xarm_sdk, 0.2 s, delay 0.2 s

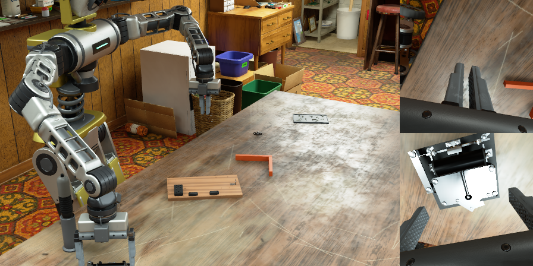R 412 -603 71, 3 -8 -100, 94 35 0, 110. L 380 258 151, 0 0 -100, 100 9 0, 9. Base. Camera 986 -1554 853, -30 87 -38, 95 32 -2
right.set_servo_cartesian([412.0, -602.7, 71.4, 180.0, 4.9, 110.4])
right.set_gripper_position(850)
left.set_servo_cartesian([380.0, 258.4, 151.4, 179.8, 0.1, 95.2])
left.set_gripper_position(67)
base.move(0.0, 0.0, 0.0)

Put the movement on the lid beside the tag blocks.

right.set_servo_cartesian([412.9, -603.1, 54.9, 179.9, 4.8, 110.4])
left.set_servo_cartesian([380.2, 258.6, 151.5, 179.7, 0.1, 95.2])
left.set_gripper_position(72)
